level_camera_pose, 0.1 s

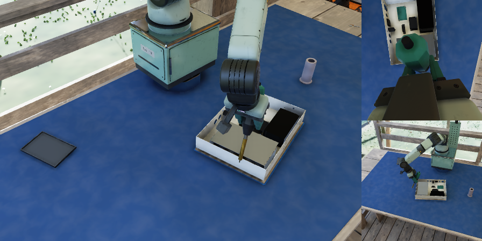R 182 631 688, 26 89 37, 86 -4 -51, 38. Camera 830, 0 68 74, 100 0 0
R545658422526589537586496449038

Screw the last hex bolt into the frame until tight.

R558656425534581548585496447000
